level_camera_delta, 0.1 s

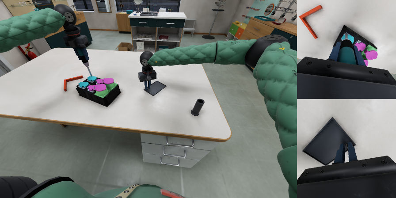R -6 501 604, 0 100 0, -95 0 -32, 11. L -399 307 651, -1 100 0, 99 1 -12, 36. Base. Camera 526, 0 72 70, 100 0 0

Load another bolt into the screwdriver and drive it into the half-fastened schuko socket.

R500500500 L500501500500500500494 B500500500
